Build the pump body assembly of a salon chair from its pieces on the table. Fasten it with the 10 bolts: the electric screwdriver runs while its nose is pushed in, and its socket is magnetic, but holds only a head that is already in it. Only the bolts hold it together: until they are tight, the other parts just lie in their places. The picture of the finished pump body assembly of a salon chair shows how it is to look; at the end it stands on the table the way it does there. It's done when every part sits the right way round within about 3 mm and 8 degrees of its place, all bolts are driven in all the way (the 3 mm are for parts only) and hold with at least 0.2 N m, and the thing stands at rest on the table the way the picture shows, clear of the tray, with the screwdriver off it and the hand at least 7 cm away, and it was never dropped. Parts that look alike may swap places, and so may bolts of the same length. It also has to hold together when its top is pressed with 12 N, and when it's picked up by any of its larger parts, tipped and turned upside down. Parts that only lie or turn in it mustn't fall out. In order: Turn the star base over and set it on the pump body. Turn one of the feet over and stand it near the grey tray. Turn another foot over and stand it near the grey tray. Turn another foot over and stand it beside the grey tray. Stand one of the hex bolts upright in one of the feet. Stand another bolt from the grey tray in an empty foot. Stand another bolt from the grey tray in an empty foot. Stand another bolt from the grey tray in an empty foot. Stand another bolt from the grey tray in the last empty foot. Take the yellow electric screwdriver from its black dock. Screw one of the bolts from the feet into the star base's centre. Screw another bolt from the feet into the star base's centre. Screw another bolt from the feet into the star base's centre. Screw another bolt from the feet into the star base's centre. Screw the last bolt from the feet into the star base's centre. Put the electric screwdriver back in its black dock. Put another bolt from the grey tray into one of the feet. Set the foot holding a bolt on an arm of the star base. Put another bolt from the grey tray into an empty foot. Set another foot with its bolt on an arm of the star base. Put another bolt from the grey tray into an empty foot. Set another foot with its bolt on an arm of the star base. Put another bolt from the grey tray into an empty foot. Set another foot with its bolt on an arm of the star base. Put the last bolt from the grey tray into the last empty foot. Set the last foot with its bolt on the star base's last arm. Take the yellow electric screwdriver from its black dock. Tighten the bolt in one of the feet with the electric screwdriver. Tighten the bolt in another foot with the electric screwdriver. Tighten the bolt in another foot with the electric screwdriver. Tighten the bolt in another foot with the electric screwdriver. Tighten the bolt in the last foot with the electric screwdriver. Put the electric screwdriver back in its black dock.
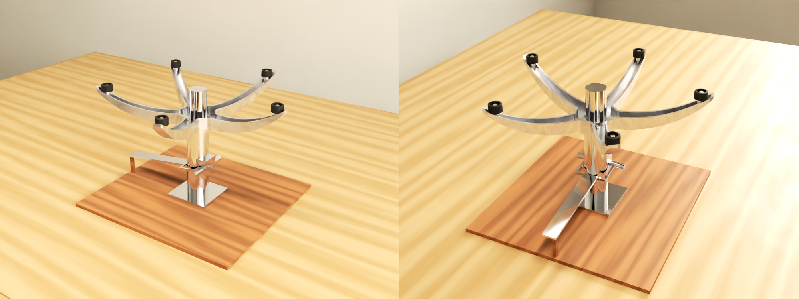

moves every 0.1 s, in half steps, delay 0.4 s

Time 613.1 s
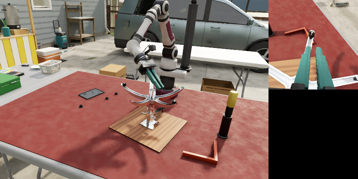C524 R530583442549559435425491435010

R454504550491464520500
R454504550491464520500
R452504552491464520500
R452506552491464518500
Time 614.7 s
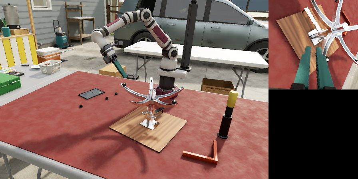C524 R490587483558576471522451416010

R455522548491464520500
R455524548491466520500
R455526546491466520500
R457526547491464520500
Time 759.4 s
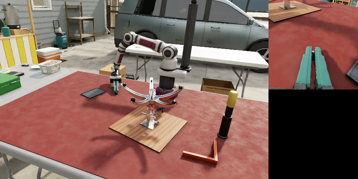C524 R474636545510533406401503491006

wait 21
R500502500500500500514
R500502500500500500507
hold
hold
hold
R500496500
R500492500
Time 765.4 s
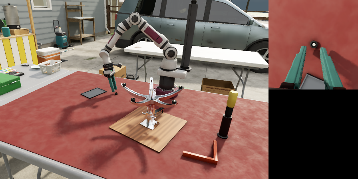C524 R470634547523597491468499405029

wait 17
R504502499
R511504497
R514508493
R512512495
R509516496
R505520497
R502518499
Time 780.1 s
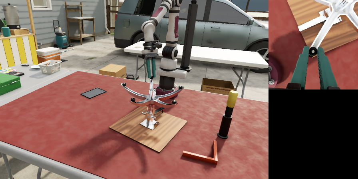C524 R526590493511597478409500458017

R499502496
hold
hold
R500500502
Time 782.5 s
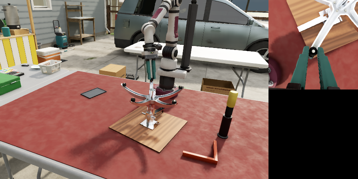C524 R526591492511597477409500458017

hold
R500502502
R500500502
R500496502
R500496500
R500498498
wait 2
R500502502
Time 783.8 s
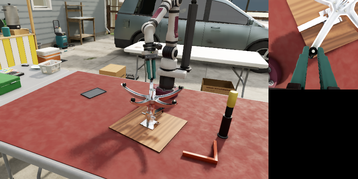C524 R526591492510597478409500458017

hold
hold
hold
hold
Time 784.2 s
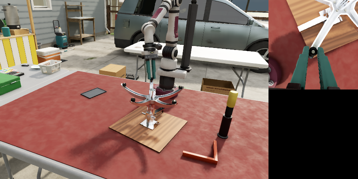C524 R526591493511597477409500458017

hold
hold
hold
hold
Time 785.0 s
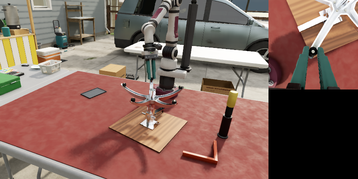C524 R526591493511597478409500458017

hold
hold
R500500500
R500496500
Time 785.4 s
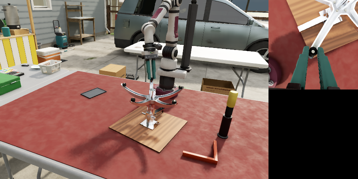C524 R526591493511597478409500458017

hold
R500498498
hold
hold
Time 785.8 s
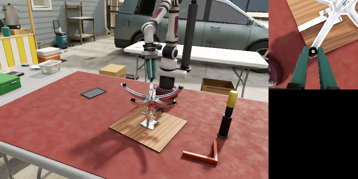C524 R526591493511597478409500458017

hold
R500502502
R500504502
hold
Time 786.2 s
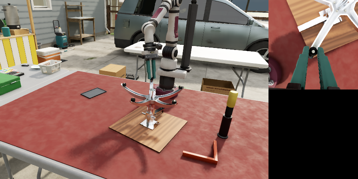C524 R526591492510597478409500458017

hold
hold
hold
hold
hold
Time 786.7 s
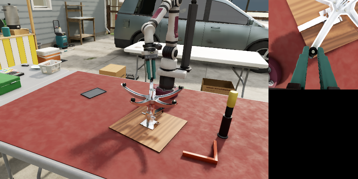C524 R526591493511597477409500458017

hold
hold
hold
hold
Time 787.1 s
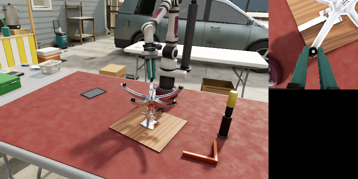C524 R526591493511597478409500458017

hold
hold
hold
hold
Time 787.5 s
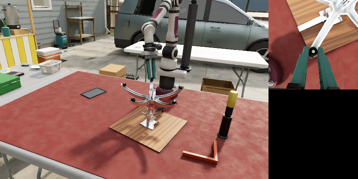C524 R526591493511597478409500458017

hold
hold
hold
hold
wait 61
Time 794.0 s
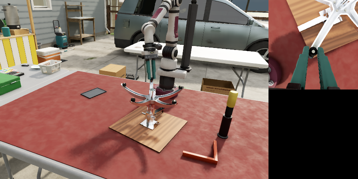C524 R526591493511597478409500458017

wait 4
R500500500500500500514
R500502500500500500507
hold
R500498500
R498492500
R500486500
R502482499
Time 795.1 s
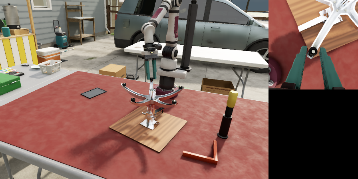C524 R526591493511597478409500458025

R507478498
R513476497500498500500
R526482496501492502500
R540492496503484503505
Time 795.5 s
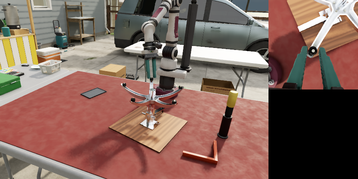C524 R526589493510597478409500458024

R551500494505470503500
R554506491507456506500
R554510491509442506500
R552512490513432507500
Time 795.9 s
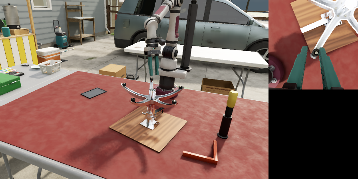C524 R529586492510597478410499456024

R550510490515424508500
R549508488514420510504
R547508487513420507500
R545508487515420506503
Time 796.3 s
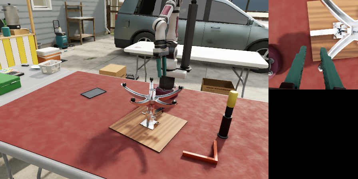C524 R541587491510599488431498428029

R543508486515420506500
R543510484517420506500
R545512485517420506500
R545512485517422506505
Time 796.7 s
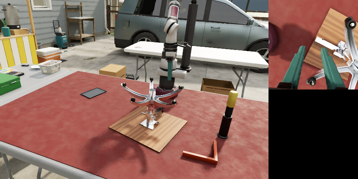C524 R549588488506600503479504402036

R545512485519422507500
R546512483521422505500
R544512480521422505500
R543512478521422507505
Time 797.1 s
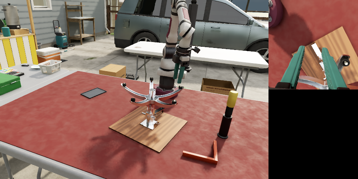C524 R558590485494599516534517408041

R543512478523422508500
R543512478525424508500
R545512478526424511500
R545510476526426511505
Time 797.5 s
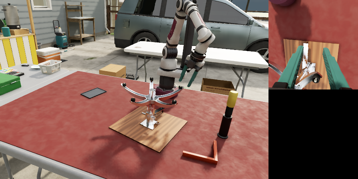C524 R566592481480595522572530437041

R545512476528426513500
R545512476527426515500
R545512476529428516500
R546512474531430518500
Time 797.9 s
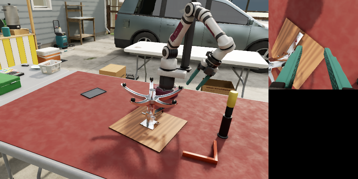C524 R576594475458588522590544497051

R546512474530430520500
R546510472530430522500
R547508471530430526500
R547510471530430528500
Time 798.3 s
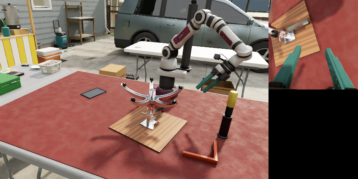C524 R586596470440579513572548550051

R547512471531432531500
R547510469530432535500
R550510465528436536500
R553510462526438537500
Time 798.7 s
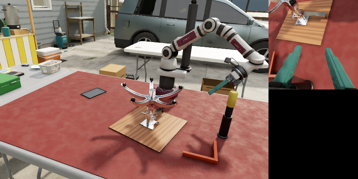C524 R596599464425566495530541586051

R553510460522444536500
R554512458518454534500
R550512457513466524500
R541512459506478516500
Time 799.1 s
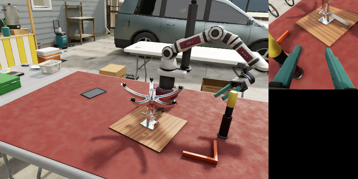C524 R607601457418550471479521595051

R528512464504486509500
R510514468
R497512472500496500500
R487512478
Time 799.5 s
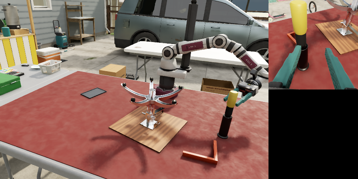C524 R618604450420538453450502586051

R489508487
R493502494
R499500498
hold
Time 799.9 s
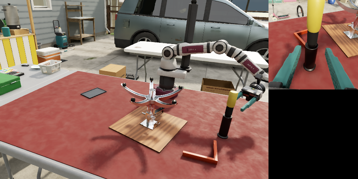C524 R620606444421536450446499584051

hold
hold
hold
hold
hold
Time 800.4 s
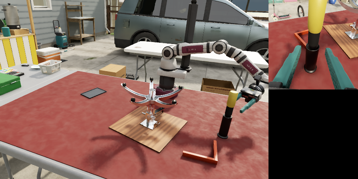C524 R618607442422536449446500584051

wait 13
R498500500
R491504496
R482506489
R472508481
R465508475
R463506476
R468502480
R477500486
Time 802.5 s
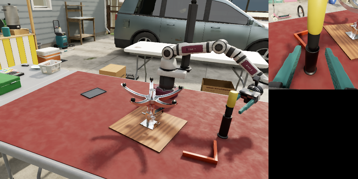C524 R616608441422536449446500584051

R486500490
hold
R499500498500500502460
R500500500500498502460
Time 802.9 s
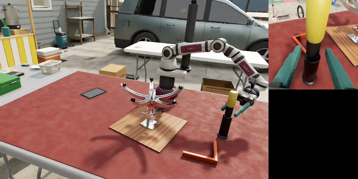C524 R609609437422536449446500584051

R500500500500500500460
R500498500500500500460
R500500500500500500468
hold
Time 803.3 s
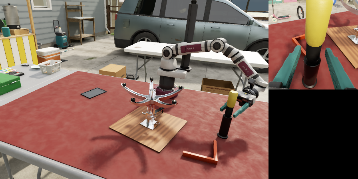C524 R607609435421535449446500584051

hold
hold
hold
hold
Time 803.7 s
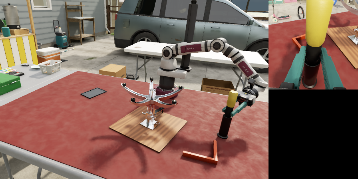C524 R607609435422535449445500584029

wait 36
R500496500
R500486500
R500468500
R500442500
R500420500
R500400500
R500394500
R498402500
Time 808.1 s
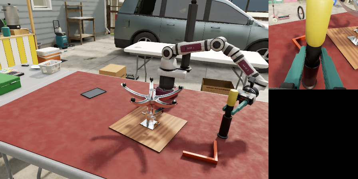C524 R607606435422536449445500584029

R492416498
R481434495
R463450491500502502500
R436460484500506502500
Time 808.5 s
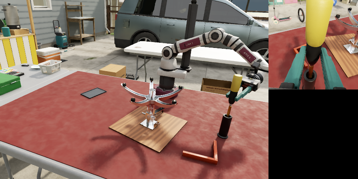C524 R607587435422536449445500583029

R414462480500508500500
R403462477500510500500
R397464476500510502500
R395462475500510502500
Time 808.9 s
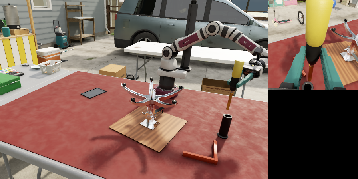C524 R605574435422536449445500584029

R396460478500510502500
R396458478500512500500
R397458476498512501500
R401458475498510501500
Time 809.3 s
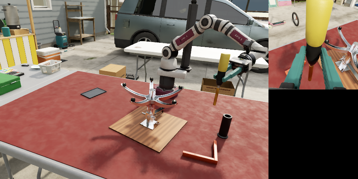C524 R584566429419536454451499587029

R409462477500508502500
R426472483
R445484488
R465500491
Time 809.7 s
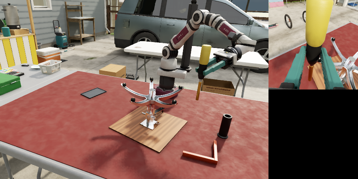C524 R562558425415536461458500591029

R479512493
R488520497
R496522499500502500500
hold
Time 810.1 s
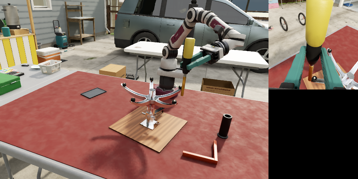C524 R546552421414536464461499592029

hold
hold
hold
hold
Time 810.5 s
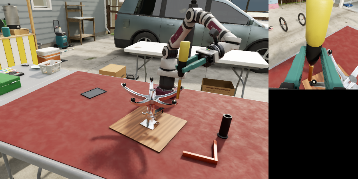C524 R543556420414535464461499592029

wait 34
R499500504
R496500509
R492500515
R492500516
R495502513
R496508507
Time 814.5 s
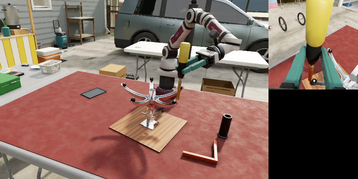C524 R544556420414536464462499592029

R498510501
R498508500
R498506500
R498506501
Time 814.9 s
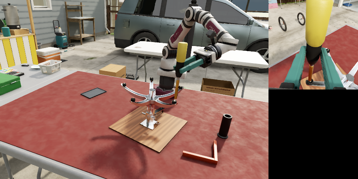C524 R542557423414535464461499592029

R498506501
R500504502
R501502504500500500500
hold
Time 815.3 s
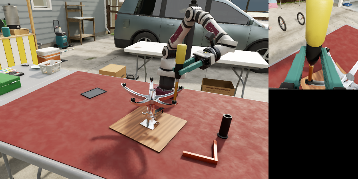C524 R541559423414536464462499592029

hold
hold
hold
hold
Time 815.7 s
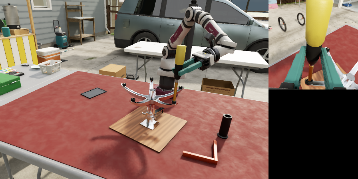C524 R541559424413535464461500592029

hold
R500502500
hold
hold
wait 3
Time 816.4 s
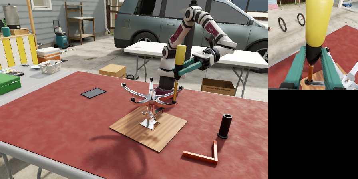C524 R541559424413535464461500592029

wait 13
R500498500
R500494500
R500488500
R501484502500498500500
R500486500500494500500
R500486498500486500500
R500484498500476500500
R505484497498470500500
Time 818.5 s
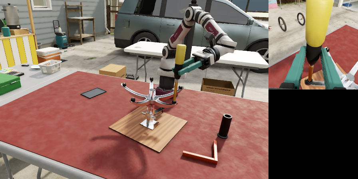C524 R541559424414535464462500592029

R510490492500468500500
R515498489500466500500
R515500489500466500500
R515500491500472500500
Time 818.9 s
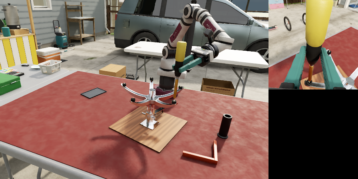C524 R541556424418535456453500588029

R514500493500480500500
R510502494500488500500
R505500497
hold
